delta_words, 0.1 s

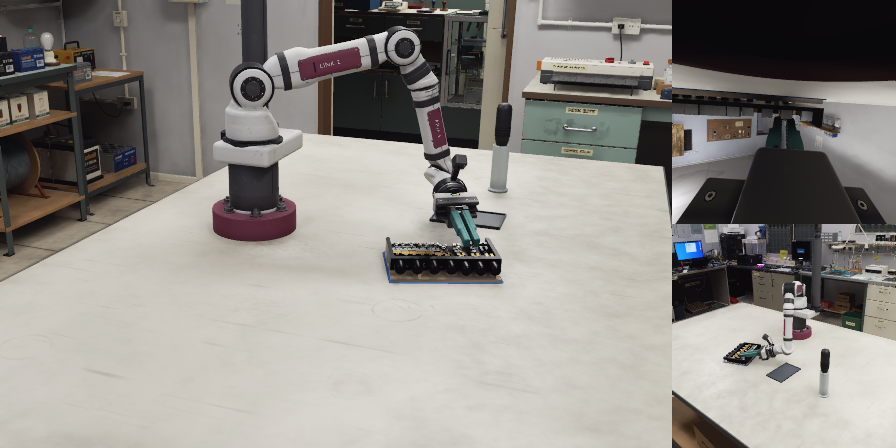R 253 491 1328, 11 24 -96, 99 -2 11, 6. Camera 532, 0 33 94, 100 -1 0

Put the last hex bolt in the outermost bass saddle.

R close 6
